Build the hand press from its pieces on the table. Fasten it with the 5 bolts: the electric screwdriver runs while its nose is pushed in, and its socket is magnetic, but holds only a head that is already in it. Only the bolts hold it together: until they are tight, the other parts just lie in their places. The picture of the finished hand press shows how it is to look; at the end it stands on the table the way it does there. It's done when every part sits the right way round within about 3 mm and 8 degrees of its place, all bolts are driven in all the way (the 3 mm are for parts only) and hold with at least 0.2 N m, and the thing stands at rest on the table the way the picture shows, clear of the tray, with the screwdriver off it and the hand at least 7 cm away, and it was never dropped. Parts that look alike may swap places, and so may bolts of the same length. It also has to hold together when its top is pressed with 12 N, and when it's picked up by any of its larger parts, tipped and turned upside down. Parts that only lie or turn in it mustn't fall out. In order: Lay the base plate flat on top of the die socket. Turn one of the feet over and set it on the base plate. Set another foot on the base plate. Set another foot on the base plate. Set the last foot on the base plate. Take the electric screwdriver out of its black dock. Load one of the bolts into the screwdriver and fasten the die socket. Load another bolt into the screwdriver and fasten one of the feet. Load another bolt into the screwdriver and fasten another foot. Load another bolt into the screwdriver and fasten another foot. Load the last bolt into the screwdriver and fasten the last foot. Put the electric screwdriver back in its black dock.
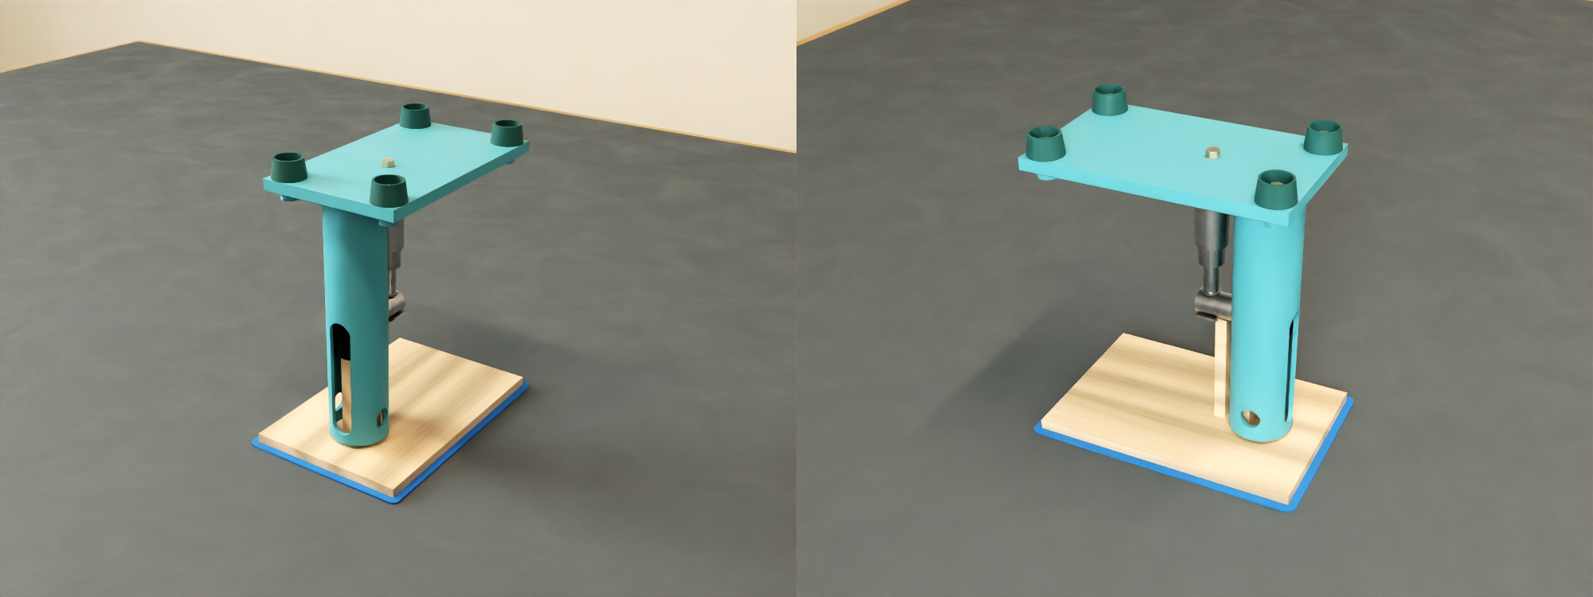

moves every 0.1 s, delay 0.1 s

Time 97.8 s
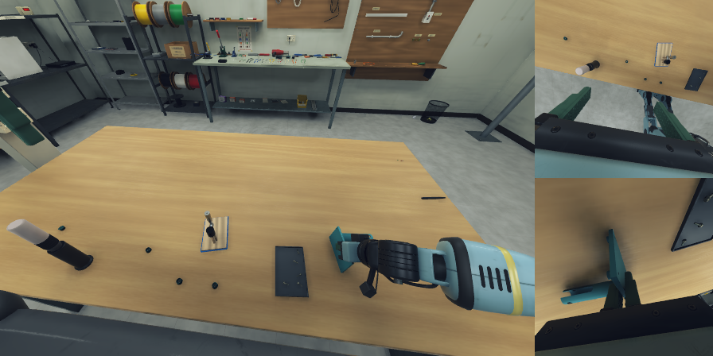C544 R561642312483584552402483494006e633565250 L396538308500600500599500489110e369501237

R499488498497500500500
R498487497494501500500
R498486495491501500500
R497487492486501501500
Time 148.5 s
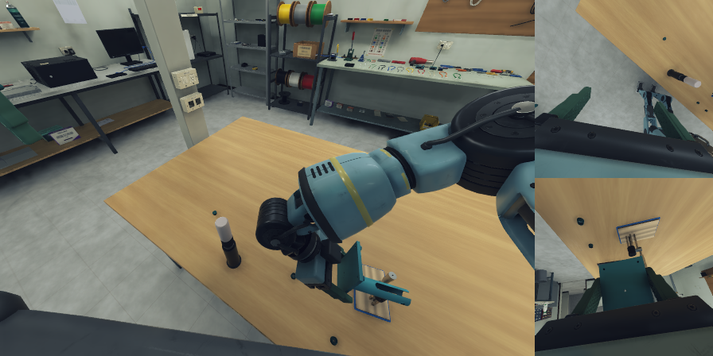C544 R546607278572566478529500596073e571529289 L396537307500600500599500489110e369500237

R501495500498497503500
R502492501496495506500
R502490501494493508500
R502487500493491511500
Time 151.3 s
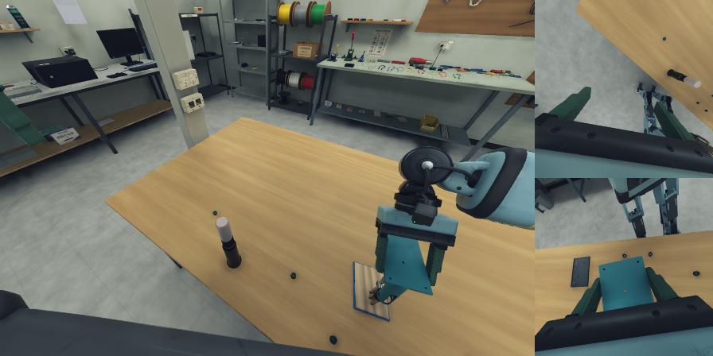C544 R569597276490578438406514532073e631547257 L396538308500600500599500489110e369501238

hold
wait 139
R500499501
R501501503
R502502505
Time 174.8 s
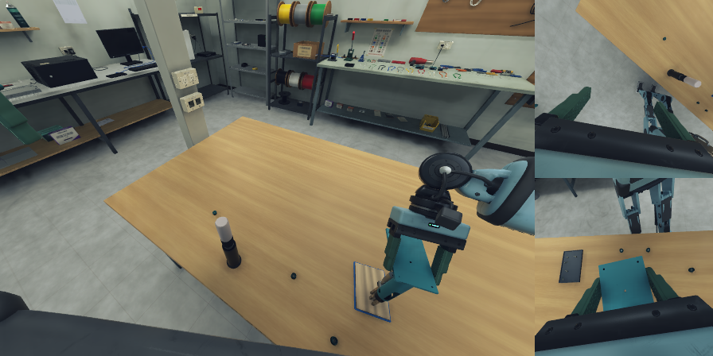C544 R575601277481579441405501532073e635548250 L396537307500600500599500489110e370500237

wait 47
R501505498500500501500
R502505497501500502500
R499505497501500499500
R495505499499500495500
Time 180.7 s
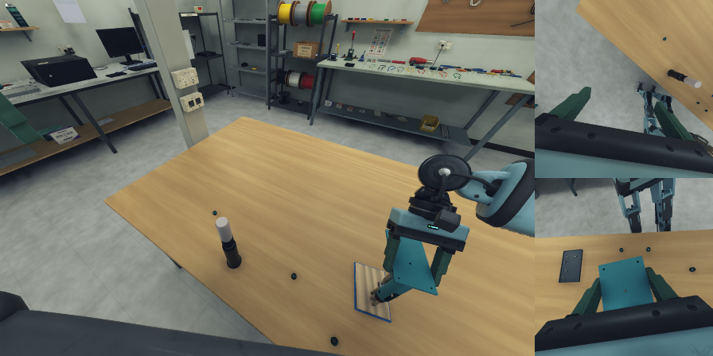C544 R576601277478579443405498532072e636549248 L396537307500600500599500489110e370500237

R496504500498500496500
R506504496501500506500
R504505497501500503500
R494504500498500494500
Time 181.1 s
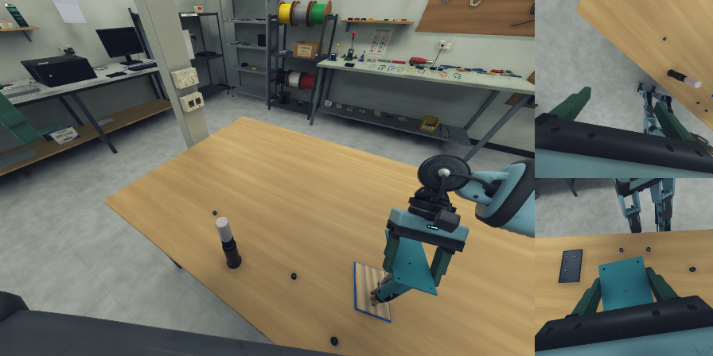C544 R576602276478579443406497533073e636549248 L396537307500600500599500489110e370500237

R496504500498499496500
R506505496501499506500
R503505497501500503500
R494504500498500494500
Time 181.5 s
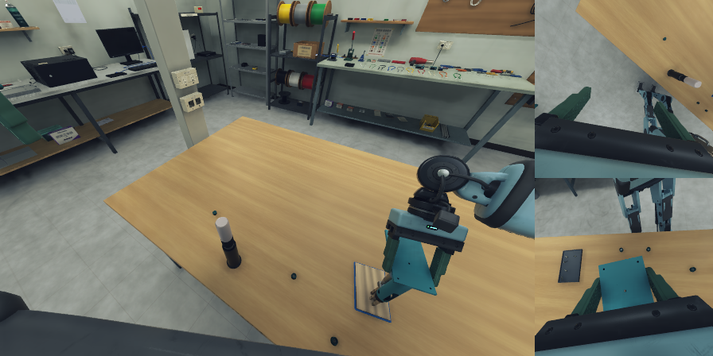C544 R576602277478579442405497532072e636550248 L396537307500600500599500489110e370500237

R496504499499500496500
R506504496502500506500
R503505497501500503500
R494505500498500494500
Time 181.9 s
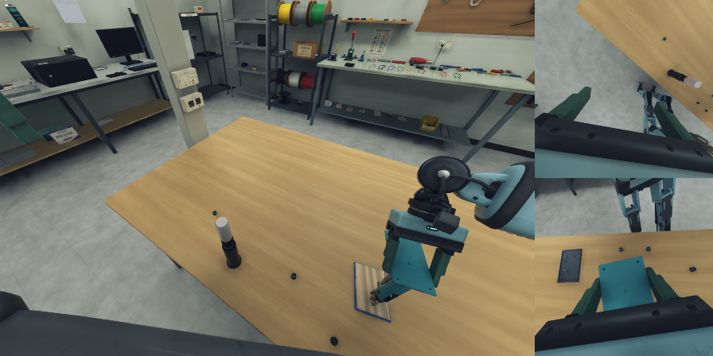C544 R576602277478579443405497533073e636550248 L396537307500600500599500489110e370500237

R496504500498500496500
R506504497501499506500
R503505497501500503500
R494504500498500494500
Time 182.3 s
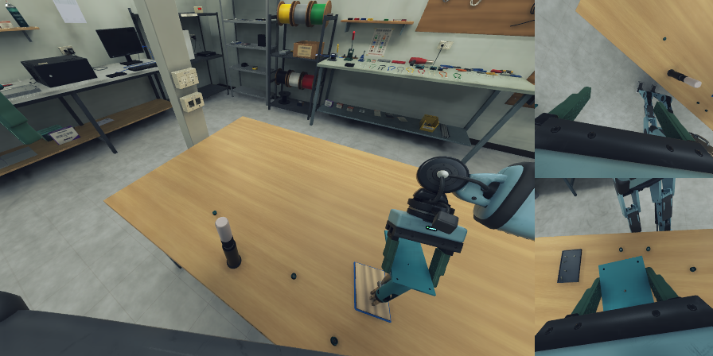C544 R576603277478579442405497532073e636550248 L396537307500600500599500489110e370500237

R497504499499500496500
R506504496502500506500
R506504496502500505500
R499504499499500499500
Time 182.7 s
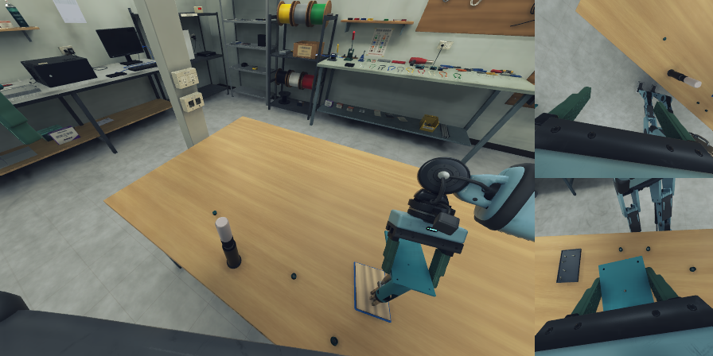C544 R576603276478579443406497533073e637551247 L396537307500600500599500489110e370500237

R497504500498499496500
hold
hold
R500504498
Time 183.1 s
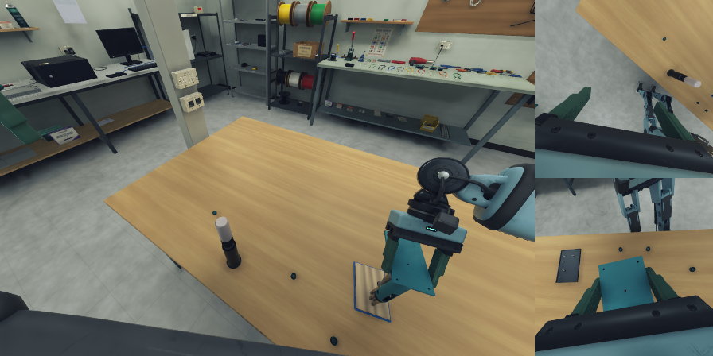C544 R575603277480579442405500532073e635551249 L396537307500600500599500489110e370500237

Re491570491
hold
hold
hold
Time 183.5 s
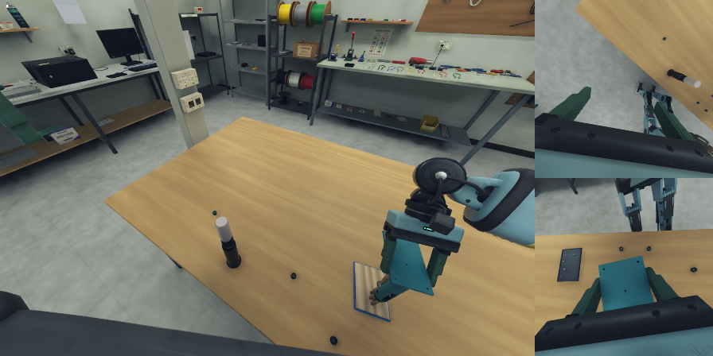C544 R575603277482579442405501531073e633566249 L396537307500600500599500489110e369500237

hold
hold
hold
hold
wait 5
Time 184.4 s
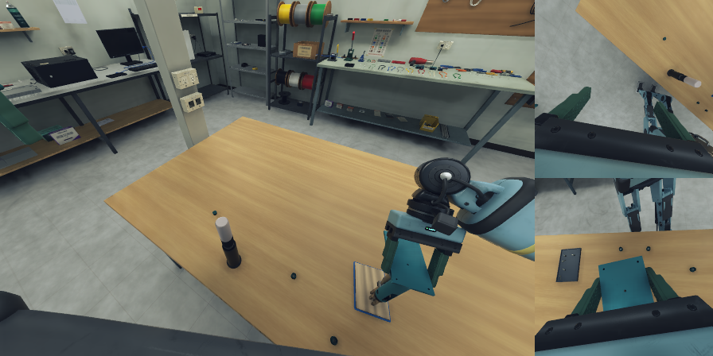C544 R575603277481579442405500532073e633568248 L396537307500600500599500489110e370500237

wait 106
R501503498500500500500
R504504497501500503500
R504505497
R497505499498501497500
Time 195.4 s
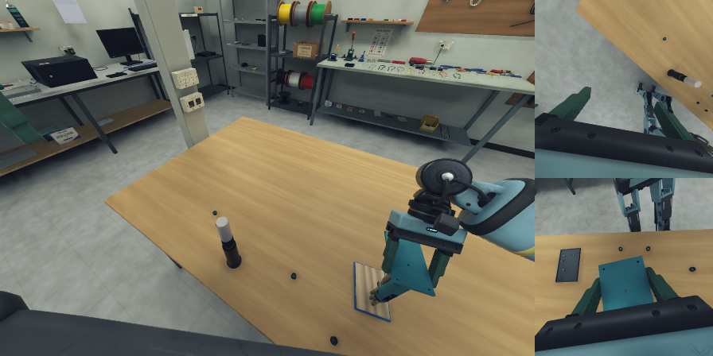C544 R576603277479579443405498532072e634568246 L396538307500600500599500489110e370500237

R493505500497501493500
R500505498500500500500
R506504496501500505500
R500504498499500499500
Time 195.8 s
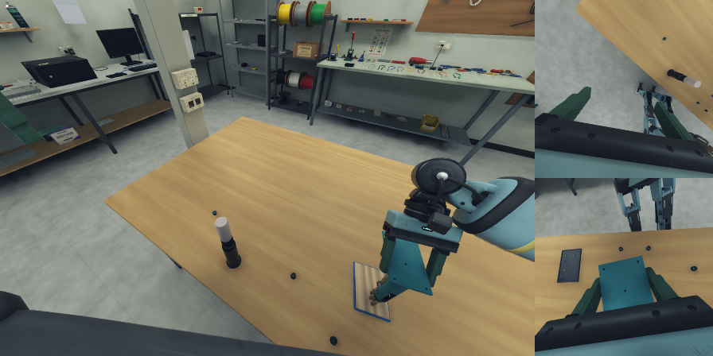C544 R576604277480579442405499533072e634568246 L396538307500600500599500489110e370500237

R494504500498500494500
R500505498500500500500
R506505496501500505500
R499504498499500499500
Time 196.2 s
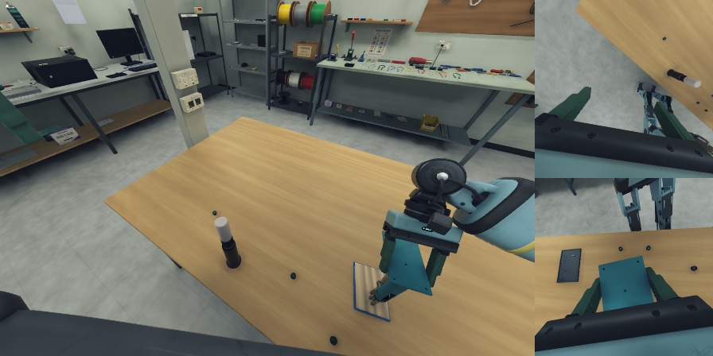C544 R576604277480579443405499533072e634569246 L396538307500600500599500489110e370500237

R494504500497500494500
R501504498499500500500
R506504496501500505500
R499505498500500499500
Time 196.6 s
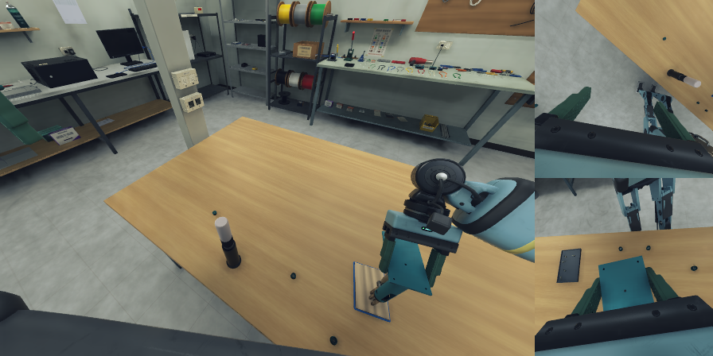C544 R576604277479579442406499533073e634569246 L396538307500600500599500489110e370500237

R494504500498500494500
R501505498499500500500
R506504496501500505500
R499504498499500499500
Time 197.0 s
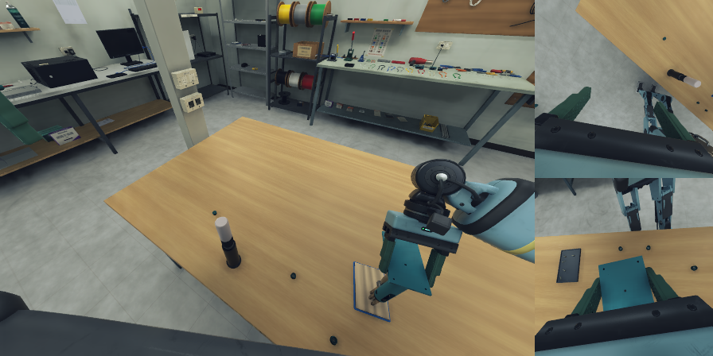C544 R576604277479579442406499533073e634569246 L396538307500600500599500489110e370500237

R494504500498500494500
R501505498500499500500
R506505496501500505500
R499504498499500499500
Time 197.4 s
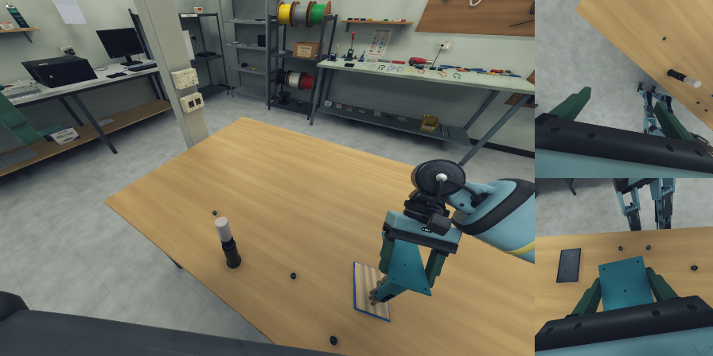C544 R576604277479579443405499533072e634569246 L396538307500600500599500489110e370500237

R494504500497500493500
R500504498499500500500
R506505496501500505500
R499504497499500499500
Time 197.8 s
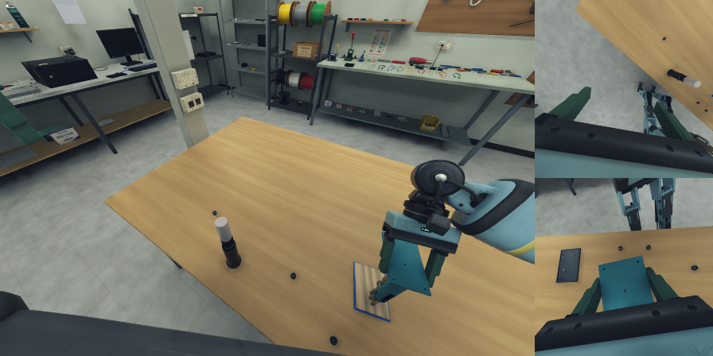C544 R576605277479579443406499533073e634569246 L396538307500600500599500489110e370500237

R494504499497500494500
R500505498499500500500
R506505496501500505500
R499504498499500499500
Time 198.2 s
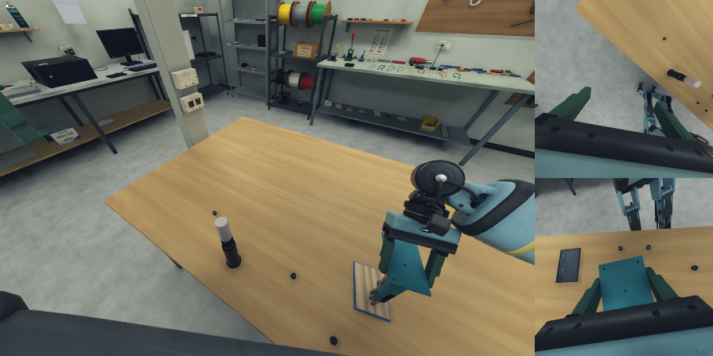C544 R576605277479579443406499533073e633570246 L396538307500600500599500489110e370500237

R494504499497500493500
R500505498499500500500
R506505496501500505500
R499505497499500499500
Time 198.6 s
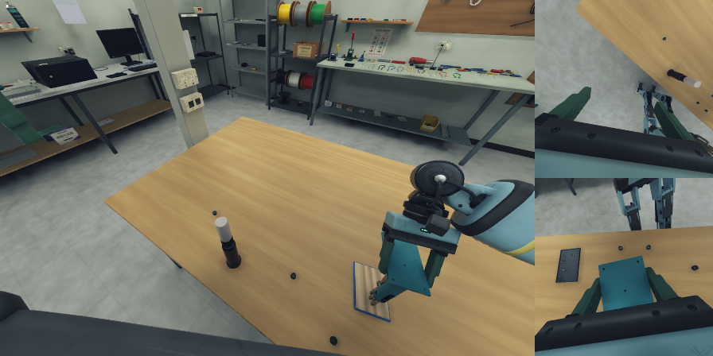C544 R576605277479579442406499533073e633570246 L396538307500600500599500489110e370500237

R494504499498500494500
R500504498500500500500
R505505496501500505500
R499505498499500498500
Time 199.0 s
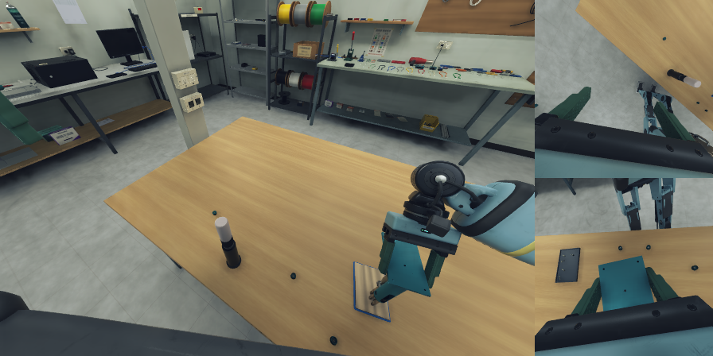C544 R576605277479579443405499533073e633570246 L396538307500600500599500489110e370500237

R494504500497500494500
R501504498499500501500
R506504496501500505500
R498505497499500498500
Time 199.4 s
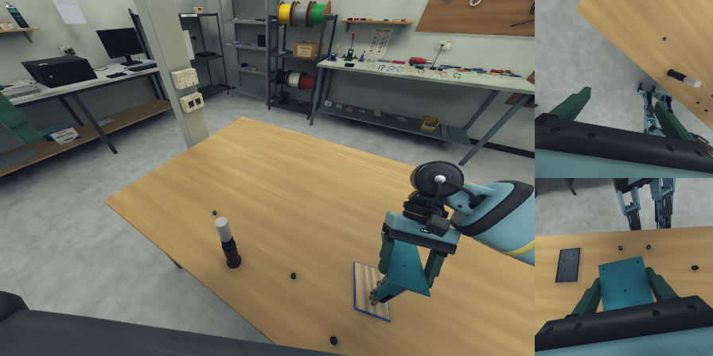C544 R576605277479579443406499533073e633570246 L396538307500600500599500489110e370500237

R493504500498500493500
R501505498499500501500
R506504496501500506500
R499504498499500498500
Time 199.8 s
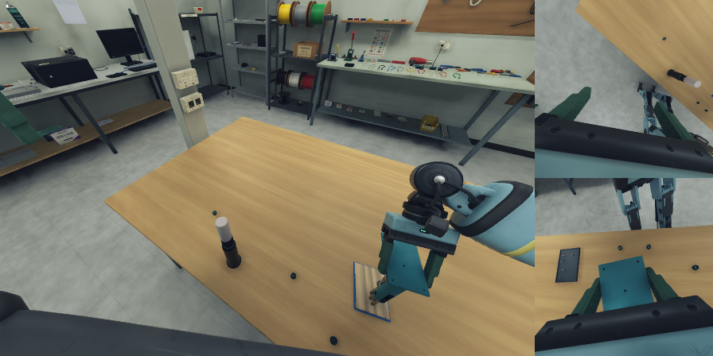C544 R576606277479579443406499533073e633570246 L396538307500600500599500489110e370500237

R494504499497499493500
R501505498499500501500
R506505496501500506500
R499504498499500499500
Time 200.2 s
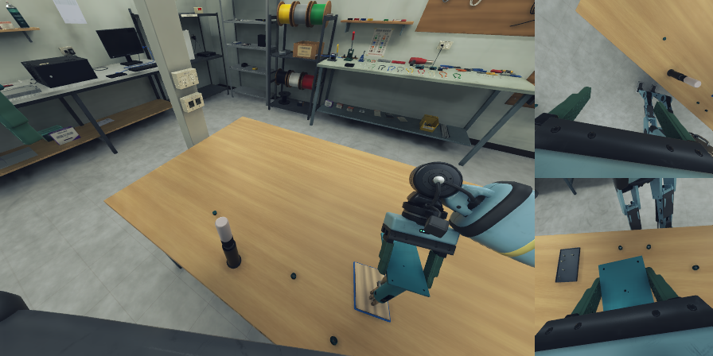C544 R576606277479579443406499533073e633571246 L396538307500600500599500489110e370500237

R494504499498500493500
R501505497500500500500
R506505496501500506500
R499504498499500499500
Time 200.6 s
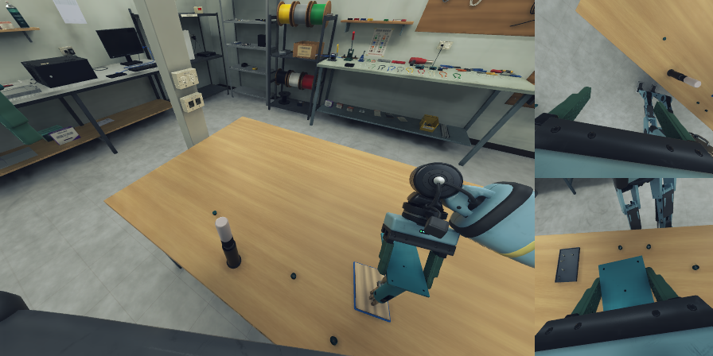C544 R576606277479579443406499533072e633571246 L396538307500600500599500489110e370500237

R494504500497500493500
R501505498499500501500
R506505496501500506500
R499504498499500498500
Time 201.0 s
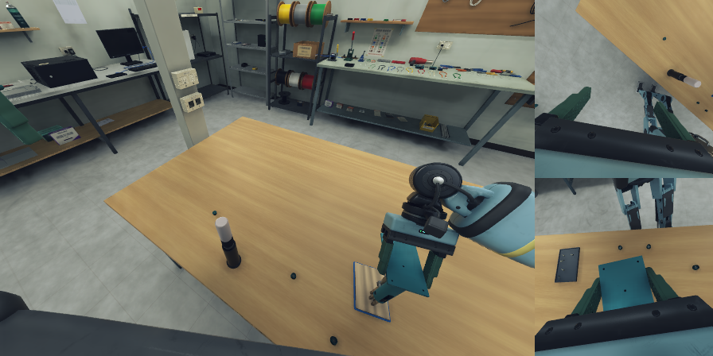C544 R576606277479579443406499533072e633571246 L396538307500600500599500489110e370500237

R494504499497500493500
R501505497499500501500
R506505496501500506500
R499504498499500498500
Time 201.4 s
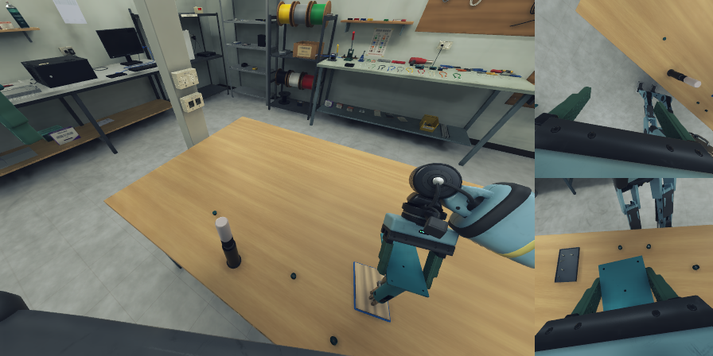C544 R576607277479579443406499533072e633571246 L396538307500600500599500489110e370500237

R494504500497500493500
R501505497499500501500
R506505496501500506500
R499505498499500498500
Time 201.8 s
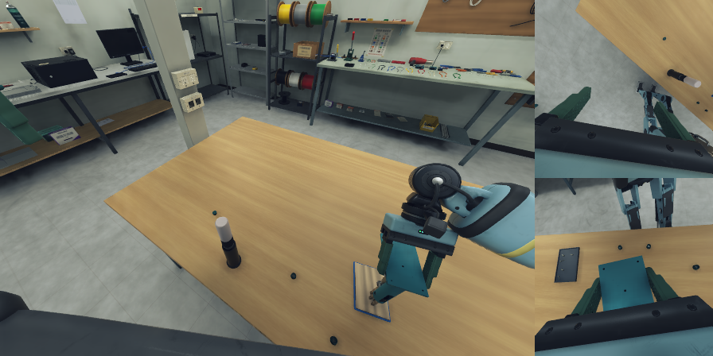C544 R576607277479579443406499533072e633572246 L396538307500600500599500489110e370500237

R494504500497500493500
R501505497499500501500
R506505495501500506500
R499504498499500498500
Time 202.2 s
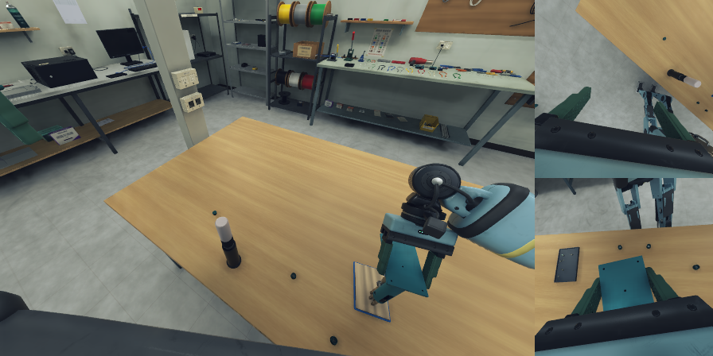C544 R576607277479579443406499533072e633572246 L396538307500600500599500489110e370500237

R494504500497500493500
R501505497499500501500
R506505495501500506500
R499505498499500499500
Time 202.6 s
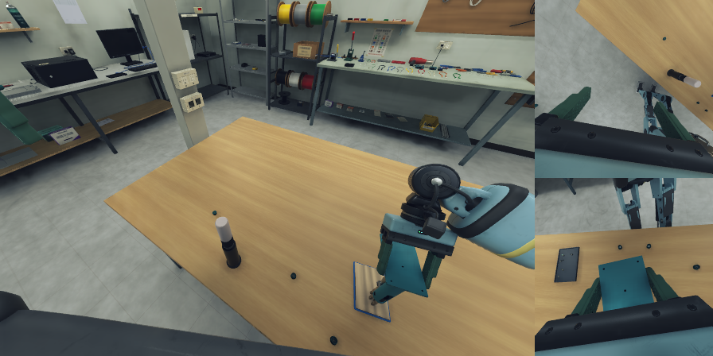C544 R576607277479579443406499533072e633572246 L396538307500600500599500489110e370500237

R494504500497500494500
R501505497499500501500
R507504495502500507500
R503504496500500502500
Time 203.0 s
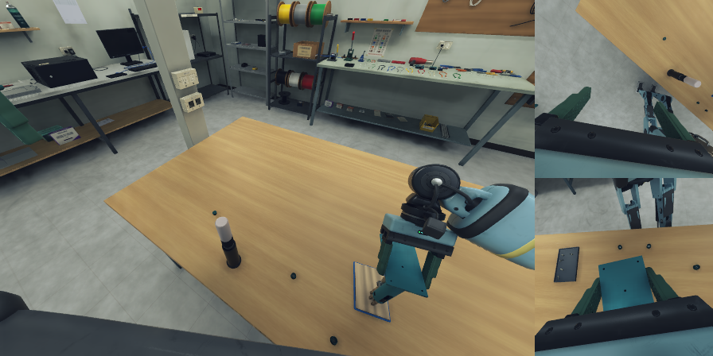C544 R576607277479579443406498533072e633572245 L396538307500600500599500489110e370500237

R497505498498500497500
R497505499
R499504498
hold
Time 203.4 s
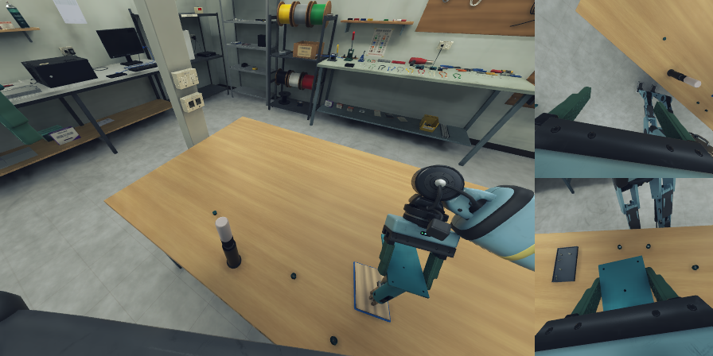C544 R575607277480579443405500533073e632572247 L396538307500600500599500489110e370500237

hold
hold
hold
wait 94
R501504497499500501500
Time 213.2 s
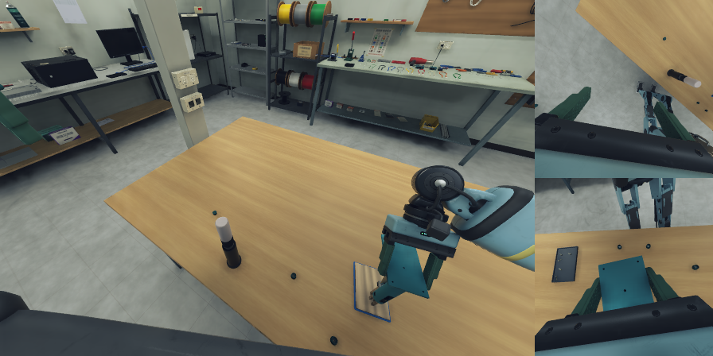C544 R575608277480580443406500533073e632572247 L396537307500600500599500489110e370500237

R504504496500499504500
R502505497500499502500
R494505500497500494500
R494505500497500495500
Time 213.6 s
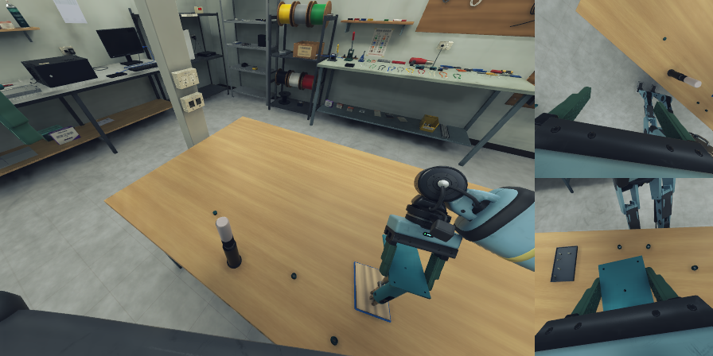C544 R575608278481579442405501532072e631573248 L396537307500600500599500489110e369500238

R504505496500500504500
R505505496501500505500
R496504498498500495500
hold
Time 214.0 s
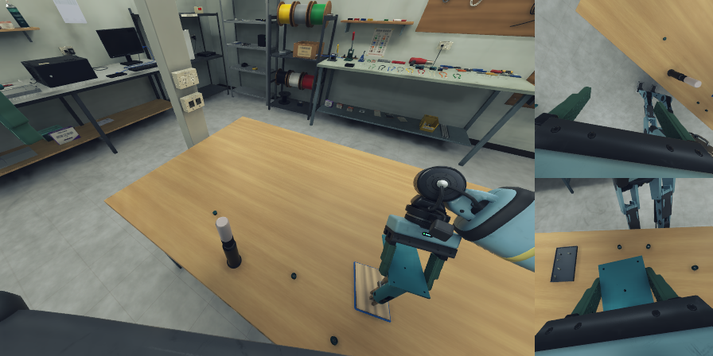C544 R575608277481580442405501533072e631573248 L396537307500600500599500489110e369500238

R504505497500500504500
R505505496
R496504499498500496500
hold
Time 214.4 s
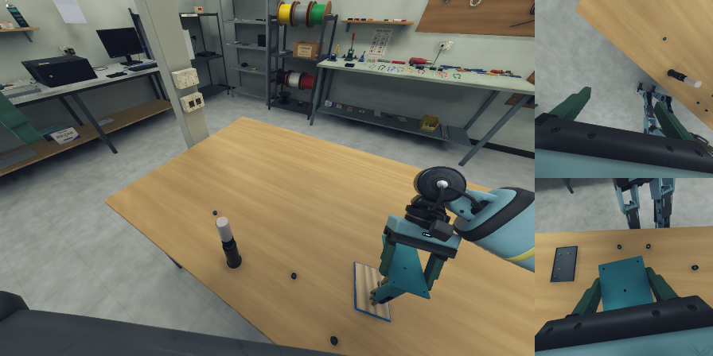C544 R575608278481580442405501533072e631573248 L396537307500600500599500489110e369500238

R504505497500500504500
R505505496501500505500
R496504499498500495500
hold
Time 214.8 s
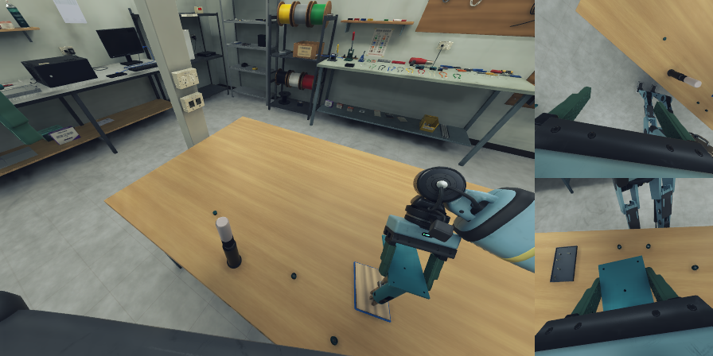C544 R575608278481580442405501533073e631573248 L396537307500600500599500489110e369500238

R504505496500500504500
R505505496501500505500
R496504499498500496500
hold
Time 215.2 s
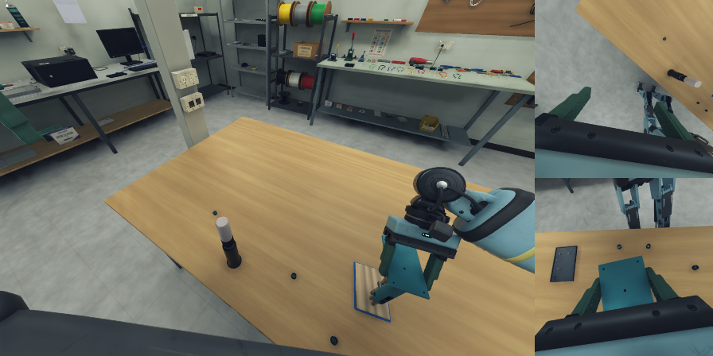C544 R575609278481579442405501533073e631574248 L396537307500600500599500489110e369500238

R504505496500500503500
R505505496
R496504499498500496500
R493504500497500493500
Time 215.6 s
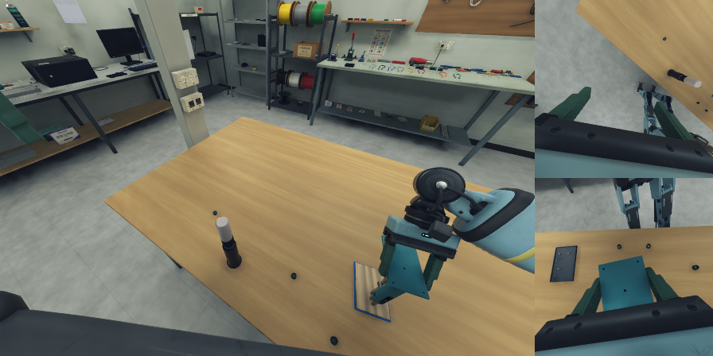C544 R575609277481579442405501533073e631574247 L396537307500600500599500489110e369500238

R499504498499500499500
R503505497500500502500
hold
hold
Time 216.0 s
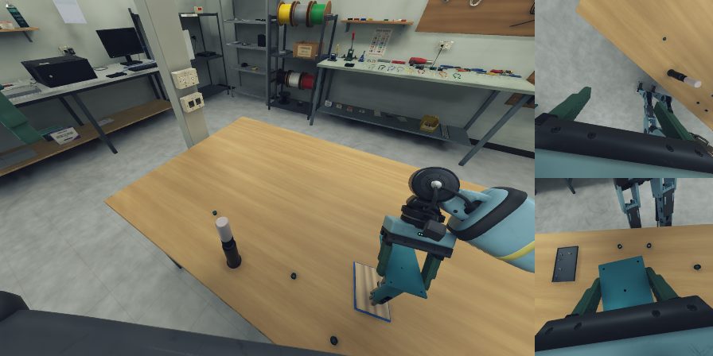C544 R575609277481579442405501532073e631574247 L396537307500600500599500489110e370500237

hold
hold
hold
hold
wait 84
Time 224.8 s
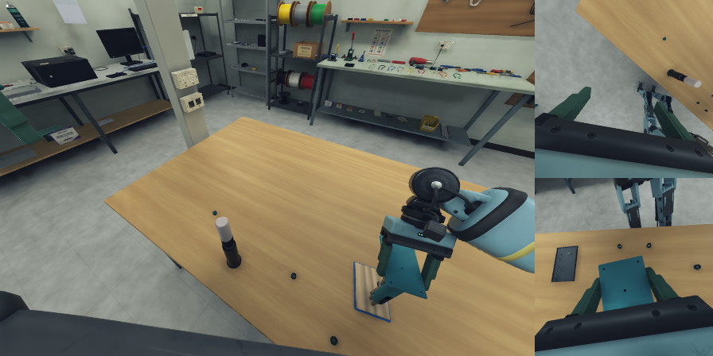C544 R575609277481579442405501532073e631574247 L396537307500600500599500489110e370500237

hold
R500499498
hold
hold
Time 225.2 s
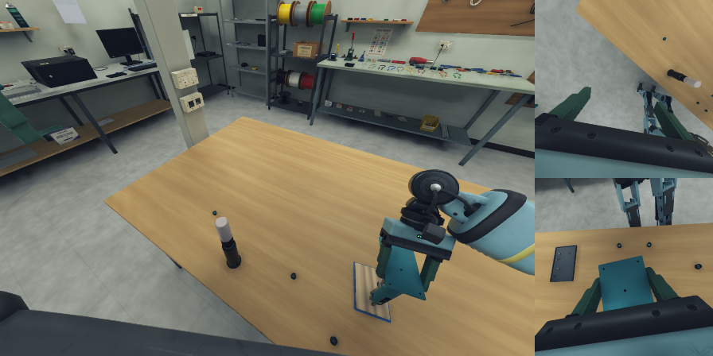C544 R575610277481580443405501533073e632574246 L396537307500600500599500489110e369500237

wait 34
R500499499
R500501499e501496501
R500504499
R500508499e501497501
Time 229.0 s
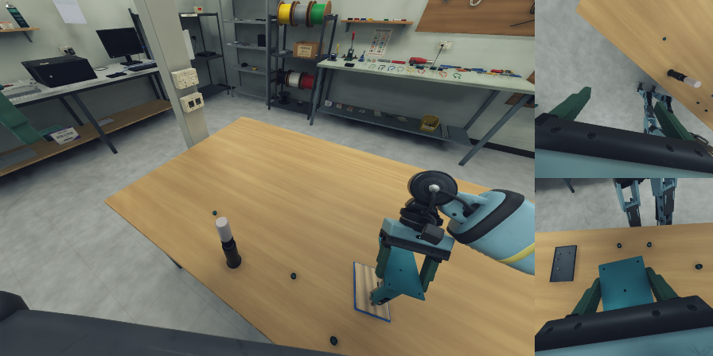C544 R575611277481580443405501532073e632573246 L396538307500600500599500489110e369500237

R500511499499500500500
R500511499e500498501
R500510500
R499508500e500496502
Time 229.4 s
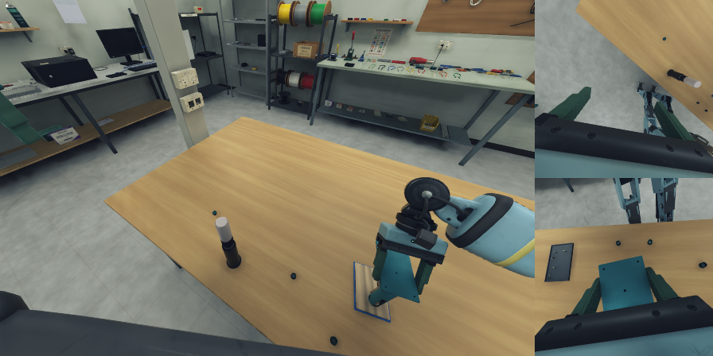C544 R575617277481579442405501533073e632573246 L396537307500600500599500489110e369500237

R499506499
R500504499e501495502
R500503499
R500503499e501495502
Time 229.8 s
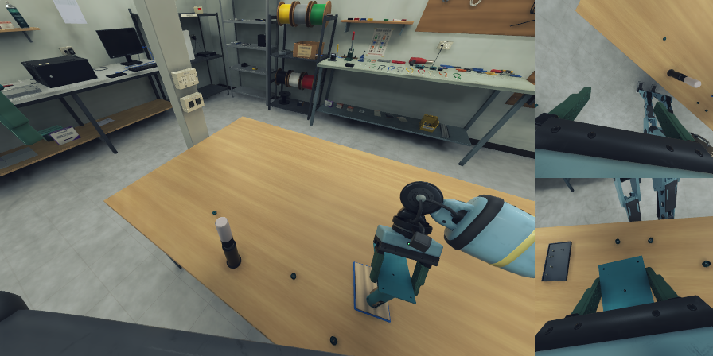C544 R575619277481579442405501532073e632571247 L396538307500600500599500489110e370500237

hold
R500504499
hold
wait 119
R500505499499500500519
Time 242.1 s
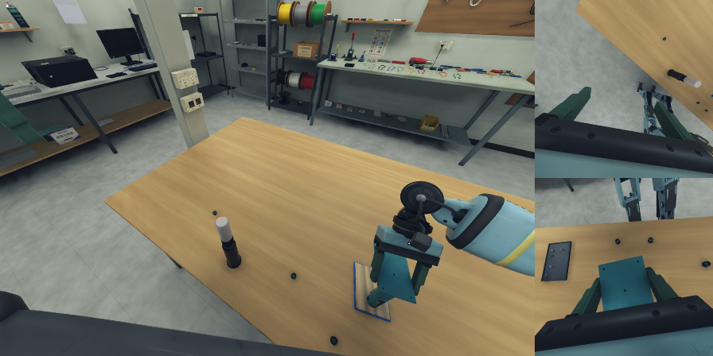C544 R575619277481579442405501532073e633570248 L396537307500600500599500489110e370500237

hold
hold
hold
hold
